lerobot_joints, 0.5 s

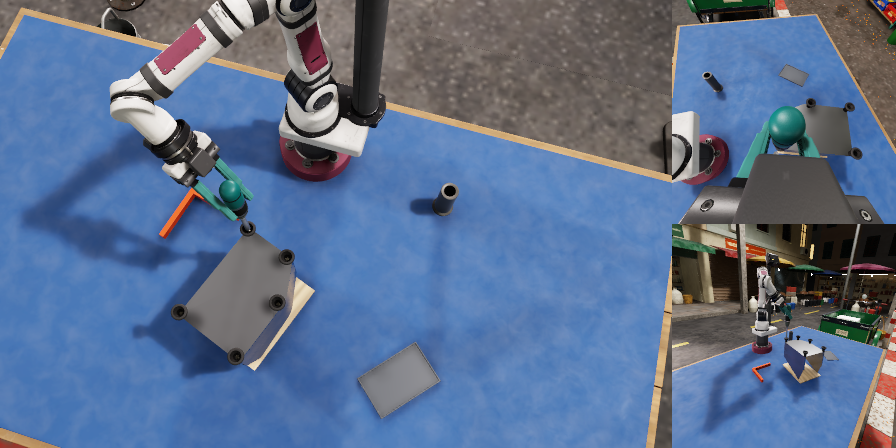R joints 38 -1 108 3 107 -150, 285 -38 350, 21 60 -77, 95 -32 1, 34. Camera 560 228 1307, -29 -10 -95, -29 96 -1
{"j1.pos": 38.2, "j2.pos": -1.5, "j3.pos": 108.5, "j4.pos": 3.0, "j5.pos": 107.4, "j6.pos": -150.1, "grip.pos": 42}

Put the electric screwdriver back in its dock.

{"j1.pos": 38.8, "j2.pos": -1.4, "j3.pos": 108.7, "j4.pos": 2.8, "j5.pos": 107.5, "j6.pos": -150.8, "grip.pos": 30}
